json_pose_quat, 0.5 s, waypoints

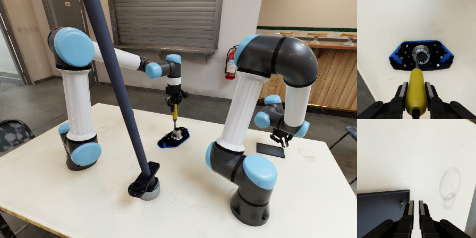R 524 -595 50, 3 -44 -90, 7 -90 44, 8. L 446 42 205, 2 -1 -100, -94 34 -2, 29. Camera -506 -309 682, 83 28 -48, 33 -94 1
{"right": {"position": [0.524, -0.595, 0.050], "rotation": [0.225, 0.974, 0.036, 0.009], "gripper": 0.008}, "left": {"position": [0.446, 0.042, 0.205], "rotation": [0.004, -0.575, 0.818, -0.011], "gripper": 0.029}}

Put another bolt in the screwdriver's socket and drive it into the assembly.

{"right": {"gripper": 0.009}, "left": {"position": [0.446, 0.042, 0.204], "rotation": [0.002, -0.575, 0.818, -0.011], "gripper": 0.020}}
